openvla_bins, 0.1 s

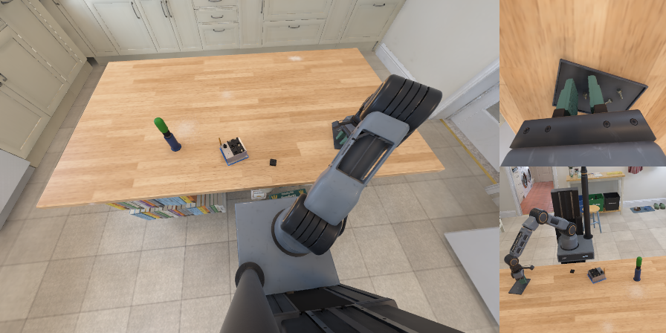R 434 -128 779, -15 50 85, -33 -84 44, 21. Base. Camera 654, 0 -47 -88

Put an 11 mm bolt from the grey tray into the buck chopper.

128 128 129 128 128 128 35 128 128 128
